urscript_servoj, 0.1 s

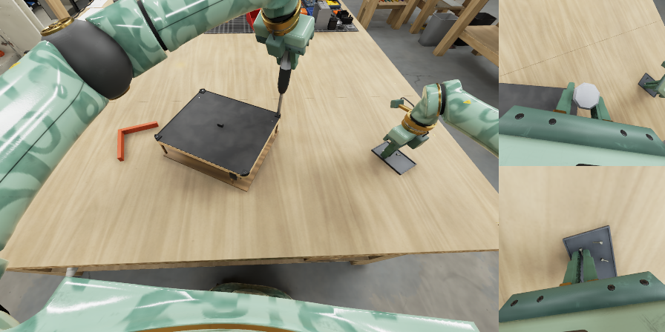R joints 77 46 -75 61 -132 95 -46, 588 -406 775, 0 0 -100, 53 -85 0, 7. L joints 101 4 -76 66 94 -92 61, 659 -43 1019, 45 -23 -86, -45 -89 0, 28. Torso joints 255. Base. Camera 170 7 1277, 55 5 -84, 9 -100 0
servoj([1.3452, 0.8057, -1.3174, 1.0690, -2.2955, 1.6583, -0.8051]) # right
rq_move(238) # right
servoj([1.7611, 0.0737, -1.3281, 1.1504, 1.6488, -1.6059, 1.0724]) # left
rq_move(189) # left
set_torso([0.255])
set_base([0.000, 0.000, 0.0000])

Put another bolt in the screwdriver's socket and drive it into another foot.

servoj([1.3464, 0.7984, -1.3179, 1.0557, -2.2948, 1.6570, -0.8103]) # right
rq_move(255) # right
servoj([1.7498, 0.0662, -1.3334, 1.1326, 1.6440, -1.5992, 1.0588]) # left
rq_move(255) # left
set_base([0.000, 0.000, -0.0006])
